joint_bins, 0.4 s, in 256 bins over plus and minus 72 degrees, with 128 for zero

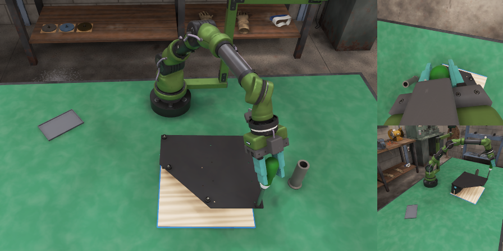R joints -28 36 -12 54 -10 72 -25, 575 230 295, 46 20 -87, 38 -93 -1, 40. Camera 1041 -29 1005, -67 7 -74, 8 100 3

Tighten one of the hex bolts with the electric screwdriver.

127 128 128 129 128 127 129 83
